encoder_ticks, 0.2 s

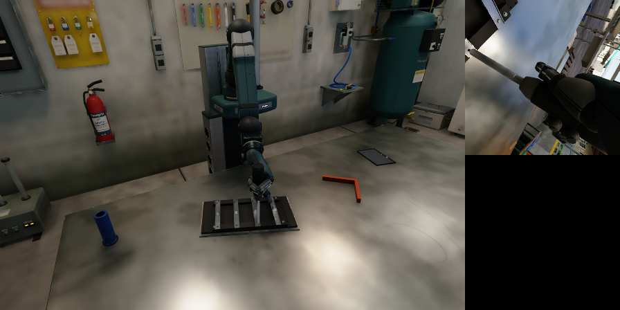R joints 21 48 97 -26 -84, 707 -286 165, 40 -80 -45, 82 53 -22, 0, tips 66 96 79, 21 33 74, 5 30 66. Torso joints 645. Base. Camera 1212 -543 600, -81 35 -47, 42 91 -5
2290,2598,3148,1755,1098,0,66,96,79,21,33,74,5,30,66,645,0,0,2048

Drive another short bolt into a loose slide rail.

2290,2598,3150,1756,1099,0,64,95,80,21,34,69,5,33,59,645,0,0,2048
